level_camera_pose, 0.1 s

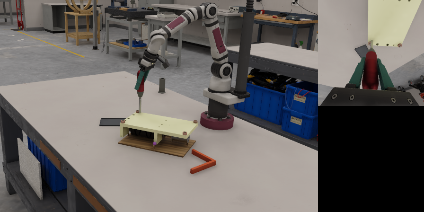R -74 470 1663, -32 94 14, -42 0 -91, 33. Camera 699, 1 32 95, 100 -4 0
R481618666468594514458500409033

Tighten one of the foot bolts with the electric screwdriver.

R481617666469594514458500409000
